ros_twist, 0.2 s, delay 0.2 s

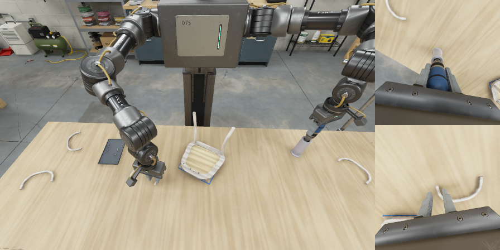R 608 -181 50, 0 0 -100, -24 -97 0, 25. L 429 475 168, 0 0 -100, 38 -92 0, 35. Base. Camera 910 -15 713, -67 -5 -74, -5 100 -2

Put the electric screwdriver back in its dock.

right_twist: {linear: {x: 0.000, y: 0.000, z: 0.000}, angular: {x: 0.00, y: 0.00, z: 0.00}}
right_gripper: {position: 0.025}
left_twist: {linear: {x: -0.001, y: -0.002, z: -0.018}, angular: {x: 0.00, y: 0.00, z: 0.00}}
left_gripper: {position: 0.000}
cmd_vel: {linear: {x: 0.000, y: 0.000}, angular: {z: 0.00}}
